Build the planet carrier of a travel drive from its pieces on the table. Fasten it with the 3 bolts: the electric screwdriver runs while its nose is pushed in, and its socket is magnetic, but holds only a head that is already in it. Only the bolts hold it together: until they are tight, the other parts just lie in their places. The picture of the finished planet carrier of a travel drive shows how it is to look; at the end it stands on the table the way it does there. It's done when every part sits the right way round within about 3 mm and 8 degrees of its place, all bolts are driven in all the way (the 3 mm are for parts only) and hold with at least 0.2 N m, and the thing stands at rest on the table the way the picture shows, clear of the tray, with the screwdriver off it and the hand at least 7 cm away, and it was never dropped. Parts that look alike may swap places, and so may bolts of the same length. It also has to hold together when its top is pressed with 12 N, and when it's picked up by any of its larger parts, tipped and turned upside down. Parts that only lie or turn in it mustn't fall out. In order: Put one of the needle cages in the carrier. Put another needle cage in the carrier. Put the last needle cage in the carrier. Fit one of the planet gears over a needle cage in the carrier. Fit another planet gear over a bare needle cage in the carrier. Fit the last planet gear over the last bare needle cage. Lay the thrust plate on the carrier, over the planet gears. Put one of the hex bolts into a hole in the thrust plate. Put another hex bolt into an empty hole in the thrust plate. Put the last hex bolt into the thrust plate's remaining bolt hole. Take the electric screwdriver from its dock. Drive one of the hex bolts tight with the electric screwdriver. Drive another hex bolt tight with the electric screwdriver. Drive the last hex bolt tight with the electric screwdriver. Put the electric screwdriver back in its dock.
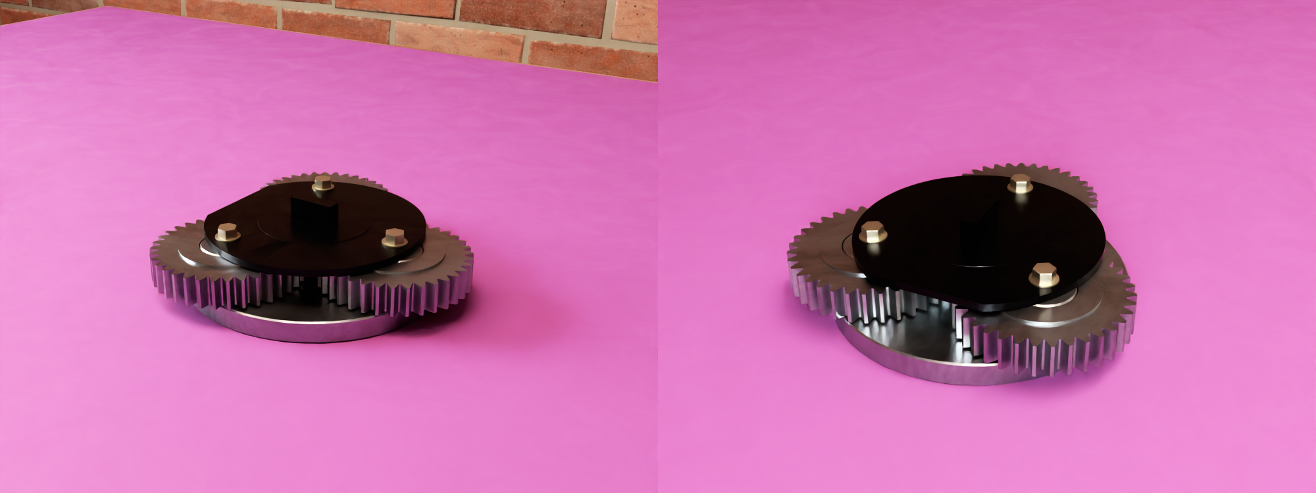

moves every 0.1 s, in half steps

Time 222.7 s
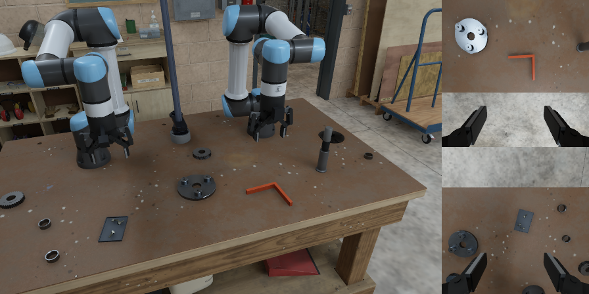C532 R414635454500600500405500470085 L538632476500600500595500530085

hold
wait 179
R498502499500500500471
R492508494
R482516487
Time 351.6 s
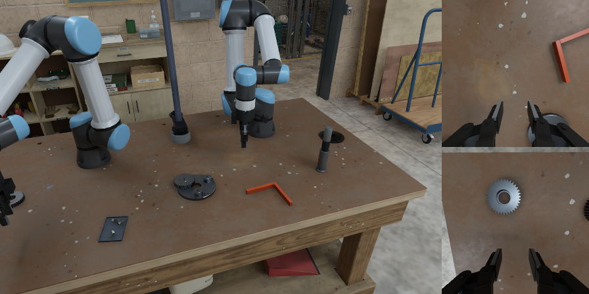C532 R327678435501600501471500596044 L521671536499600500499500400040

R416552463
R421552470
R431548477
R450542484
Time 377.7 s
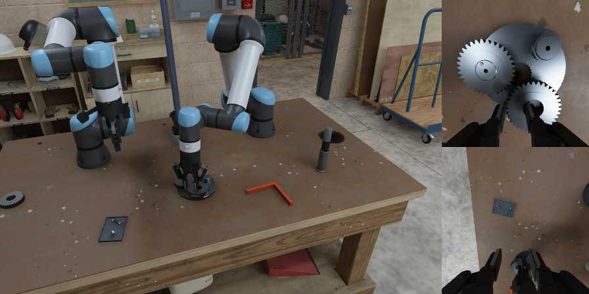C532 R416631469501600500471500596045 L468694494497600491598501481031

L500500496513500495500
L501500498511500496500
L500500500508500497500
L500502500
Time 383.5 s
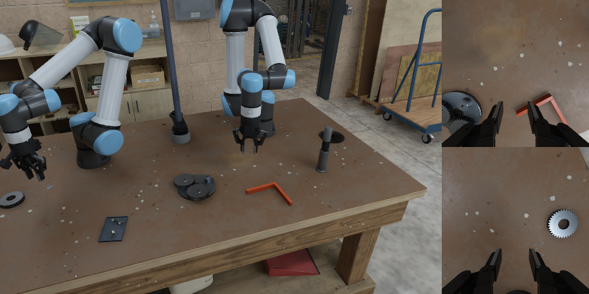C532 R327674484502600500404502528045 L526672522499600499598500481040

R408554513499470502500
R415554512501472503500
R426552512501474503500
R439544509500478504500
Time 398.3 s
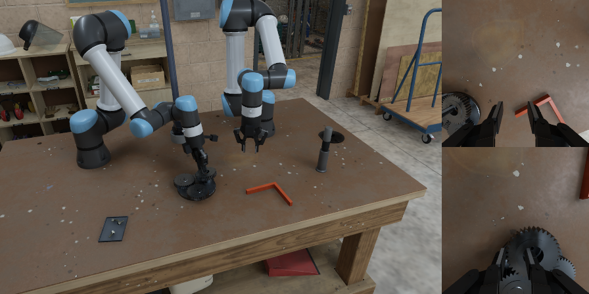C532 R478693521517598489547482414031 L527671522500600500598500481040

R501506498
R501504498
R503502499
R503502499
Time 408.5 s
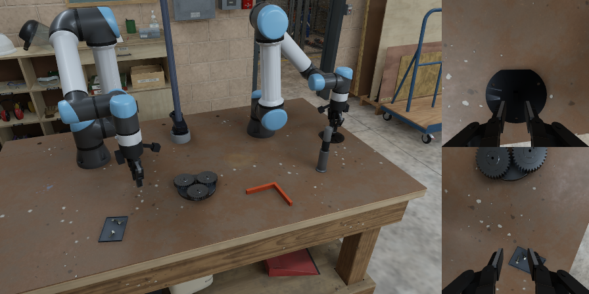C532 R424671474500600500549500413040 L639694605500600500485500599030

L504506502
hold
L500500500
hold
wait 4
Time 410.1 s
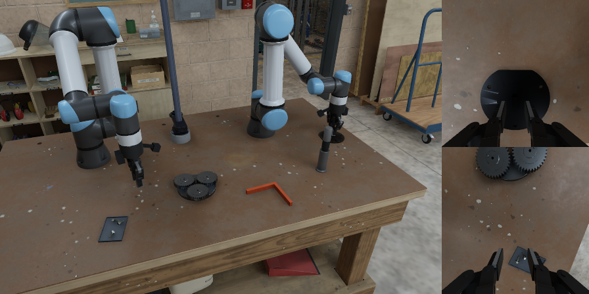C532 R424671474500600500549500413040 L639699606500600500483500599030

L500512500
L500510500
L500510500
L502508501
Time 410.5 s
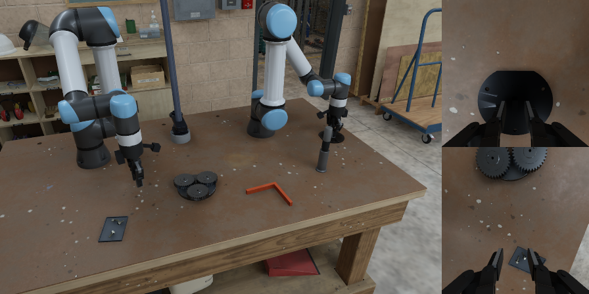C532 R424671474500600500549500413040 L639701606500600500483500599030

hold
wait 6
L500500500500500500470
hold
hold
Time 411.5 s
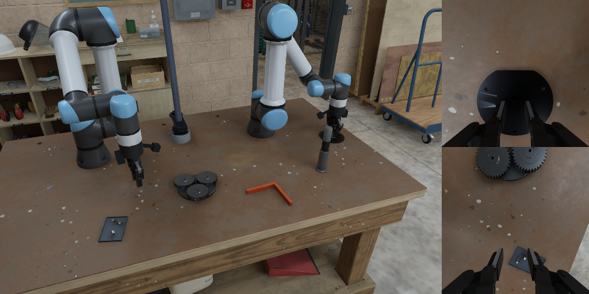C532 R424671474500600500549500413040 L639701606500600500483500599030

hold
hold
hold
hold
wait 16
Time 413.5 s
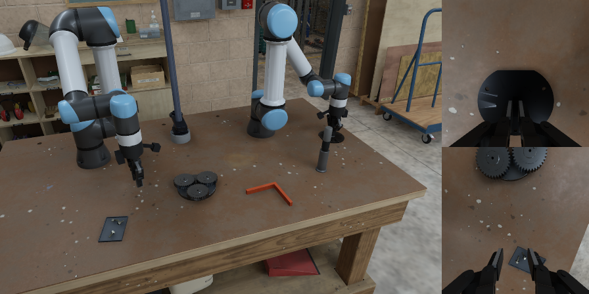C532 R424671474500600500549500413040 L639701606500600500483500599008

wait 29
L499494502
L497486501
L494474495
L488462483
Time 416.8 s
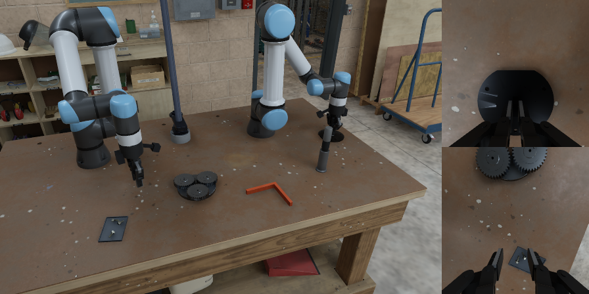C532 R424671474500600500549500413040 L638699605500600500483500599008

L473458463500496500500
L455462444500494500500
L442468431500494500500
L436470429500492500500
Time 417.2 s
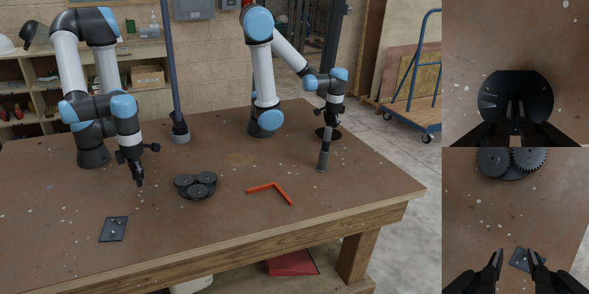C532 R424671474500600500549500413040 L630691595501600500480500598008

L432476427499492502500
L430480428499492502500
L428482427499492502500
L426480422497492501500
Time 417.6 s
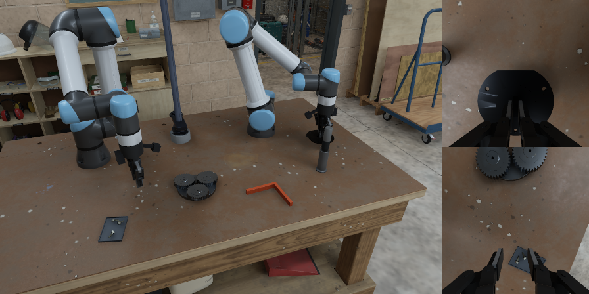C532 R424671474500600500549500413040 L614687579501600501474499596008

L422482422497492501500
L422486426497494501500
L418490429498494504500
L418492434498492504500
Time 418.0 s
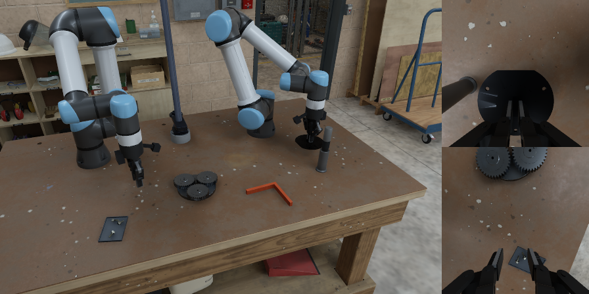C532 R424671474500600500549500413040 L597684563501600501469500595008

L417490437497492501500
L414490438497492501500
L412492437499492502500
L412494437499492502500
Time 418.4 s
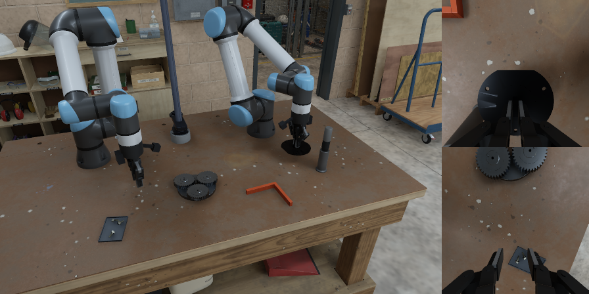C532 R424671474500600500549500413040 L578682549501600501462500593008

L412494437497492503500
L408496438497492503500
L407496439499494502500
L407498444499494502500
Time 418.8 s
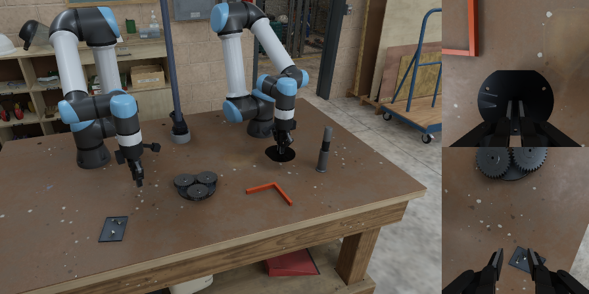C532 R424671474500600500549500413040 L559682536501600501457500590008

L405498447498492504500
L405496452498492504500
L406496456497492503500
L403498457497492501500
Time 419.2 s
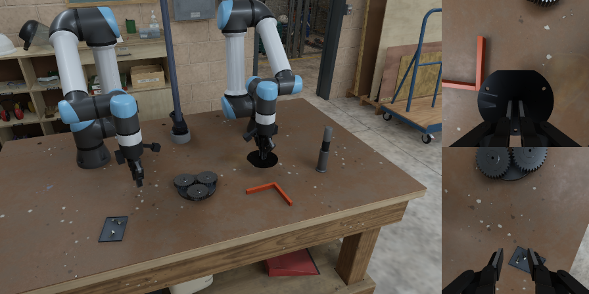C532 R424671474500600500549500413040 L538681526500600500452500588008

L403500457499492502500
L403502457498492504500
L401502461498492504500
L401502465499492502500
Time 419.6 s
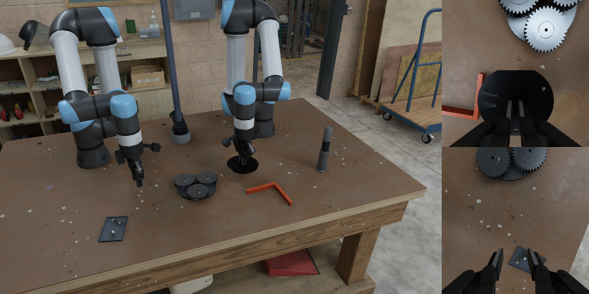C532 R424671474500600500549500413040 L517682517500600500447500585008

L400504465499492502500
L398508464499492502500
L399510466499492502500
L399508471498492504500
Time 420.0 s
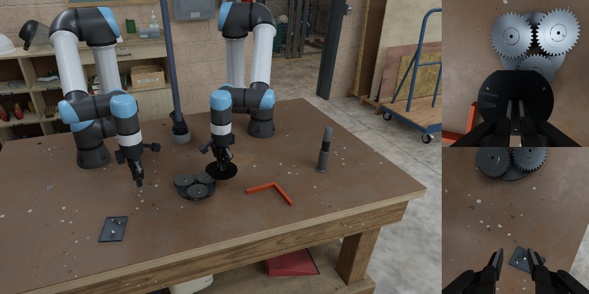C532 R424671474500600500549500413040 L495683510500600500442500581008

L408510475498494504500
L418512477499494502500
L433516482
L448518489499496502500
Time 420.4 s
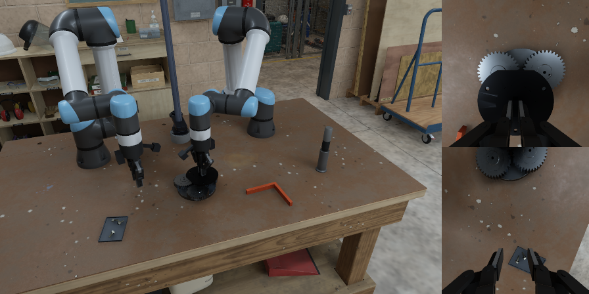C532 R424671474500600500549500413040 L478686506500600500438500579008

L468518494
L482514496499498502500
L493506497
L498502499
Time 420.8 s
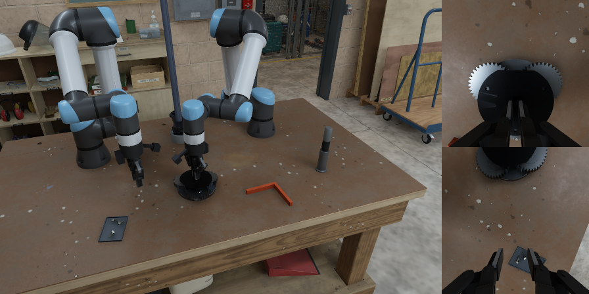C532 R424671474500600500549500413040 L473690505499600500437500578008

hold
hold
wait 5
L500500500
L499504502501500498500
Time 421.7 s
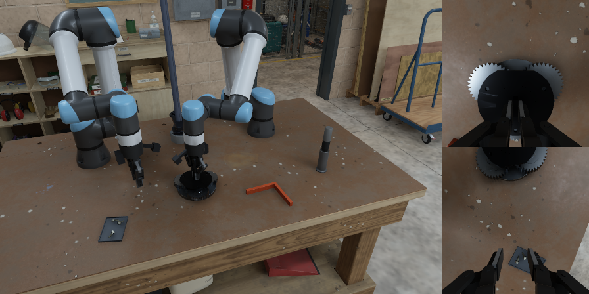C532 R424671474500600500549500413040 L473690505499600500437500578008

L499508502
L500506500
L502504501
L500502500
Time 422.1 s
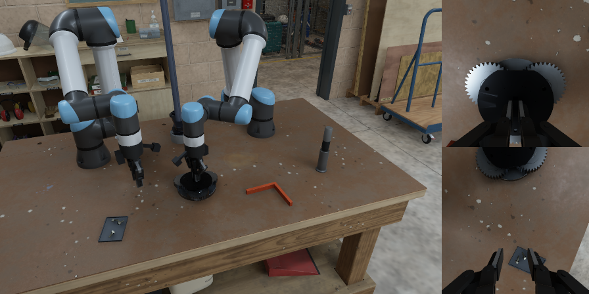C532 R424671474500600500549500413040 L473692505500600500437500578008

L500504500
L500504500
L501504503
L501506503
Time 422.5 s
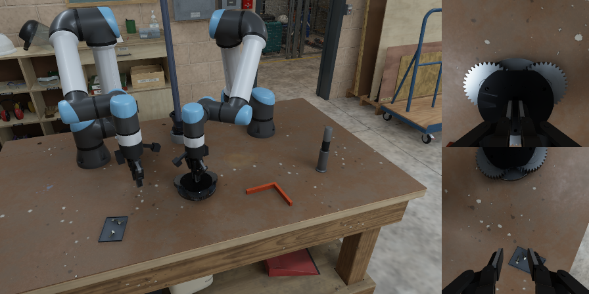C532 R424671474500600500549500413040 L473693505500600500437500578008

L500506500
L499506502
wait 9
L501508503500500500516
L499506502
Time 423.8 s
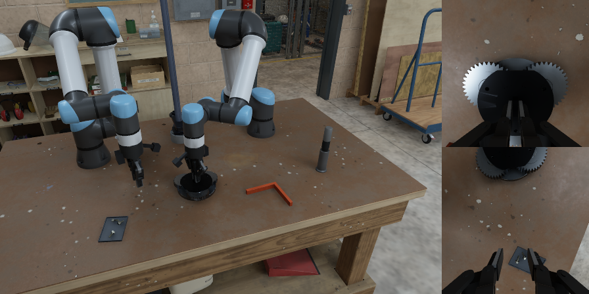C532 R424671474500600500549500413040 L473693505500600499437500577009

L499502502
hold
hold
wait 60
R499502497500500500520 L500496500
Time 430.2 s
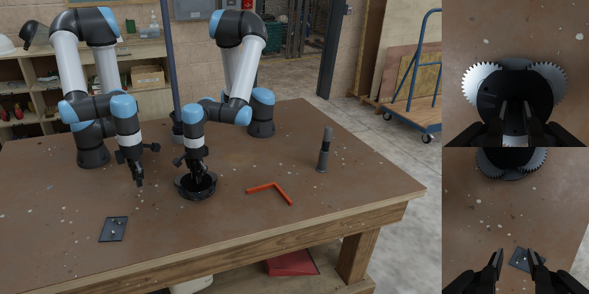C532 R424671474500600500549500413040 L473693506500600500437500578024

R493508490497498501500 L500490500
R487514481492492503500 L501480498
R482520472483484508500 L504470500
R478522466477480511500 L517458501
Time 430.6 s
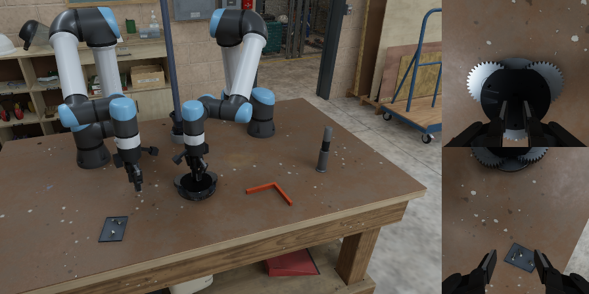C532 R422674470497600494554496416060 L473689506500600499437500578024

R477524465474476512500 L541450501
R475524464474474514500 L565450502
R477524465473476516500 L582460503
R478524466472476518500 L593468503
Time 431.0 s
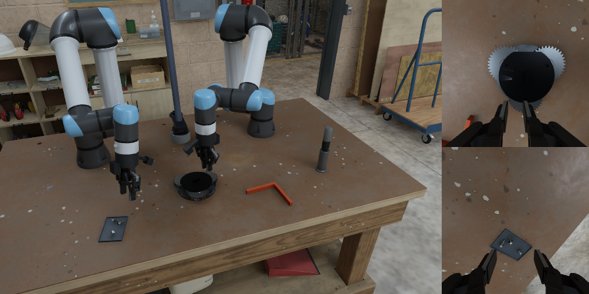C532 R416679462490596475569488429060 L486679506499600499437500578024

R478524468474476519500 L598476503
R478524468476478520500 L598480501
R479526468475478521500 L600482502
R479528468474478523500 L602484503
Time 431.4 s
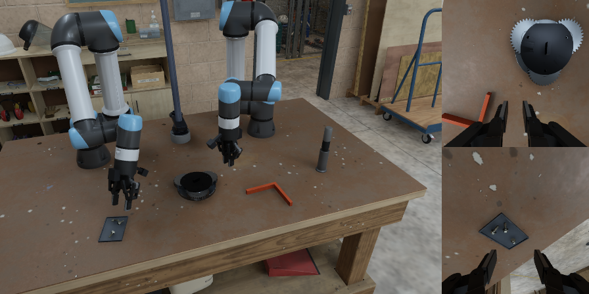C532 R412684455483588456582488444060 L508674507499600499437500578024

R480530467476478524500 L602486503
R480532467476480524500 L598488503
R481532474477482525500 L589488504
R487530481481484522500 L578492503
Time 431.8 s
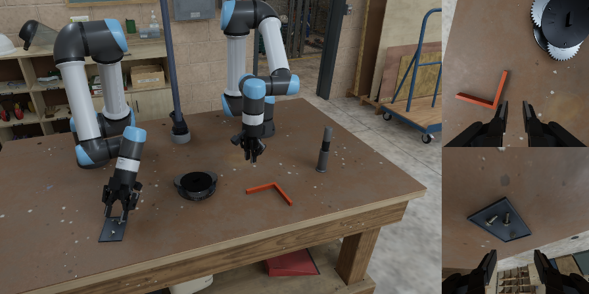C532 R407691448477576439591495459060 L528671507499600499437500578024

R492522490486490516500 L563496503
R495514496491494509500 L545500503
L528500502
R500502500497500501500 L515500500
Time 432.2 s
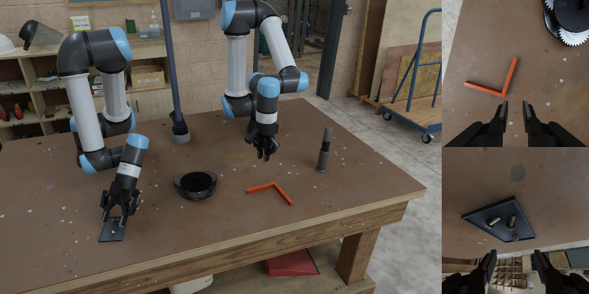C532 R406694447475570433593500464060 L539671508499600499437500578024

hold
L502500501501500498500
hold
hold
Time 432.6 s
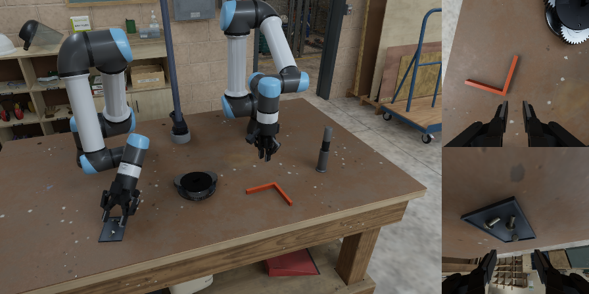C532 R406694447474570433593500464060 L540671508500600500437500578024

hold
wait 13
R501502498500500500463
hold
R498504495500502500500
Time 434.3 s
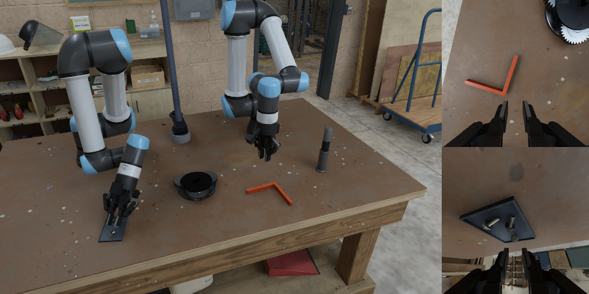C532 R406694446474569433593500464022 L540671508500600500437500578024

R496504494500504500500
R496506494500506500500
R496508494500506500500
R496508494500504500500
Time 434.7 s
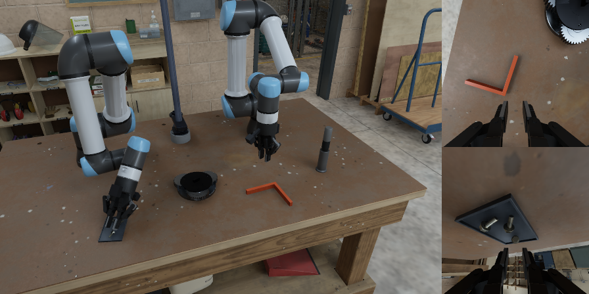C532 R405696445472570434592500460023 L540671508500600500437500578024

R499508493500504500500
R501508494
R499508497
R498508499
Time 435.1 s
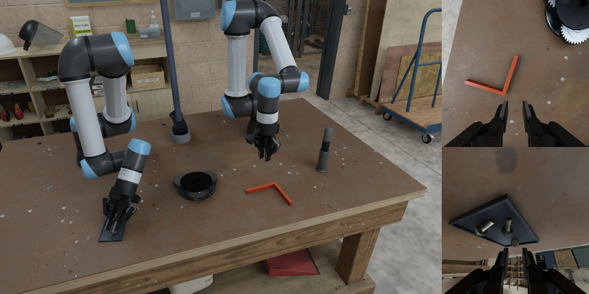C532 R405697444471569434591499459023 L540671508500600500437500578024

R501510498
R503510499500502500500
R502508501
R499506502
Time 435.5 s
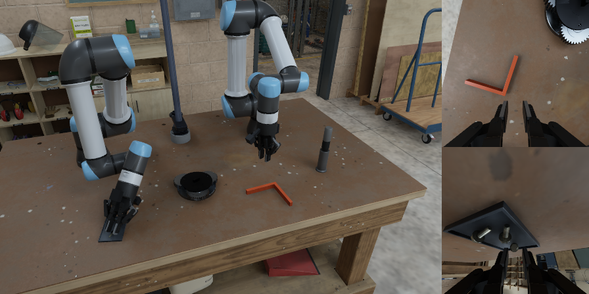C532 R405699444470570435591500458023 L540671508500600500437500578024

R499508502
R500510500
R498508499
R497506501
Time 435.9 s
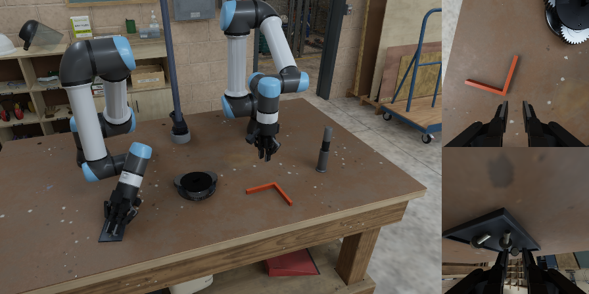C532 R405701444470569435591499458023 L540671508500600500437500578024

R500500500
R500500500
hold
hold
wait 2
